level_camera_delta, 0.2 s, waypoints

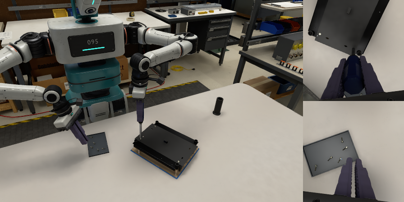R -291 691 679, 34 94 -3, -17 2 -99, 7. L -37 583 728, 0 100 0, -8 0 -100, 29. Base. Camera 782, 1 57 82, 100 -2 0

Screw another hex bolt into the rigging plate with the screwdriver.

R495506507503512513501 L500499500500500500471 B500500500
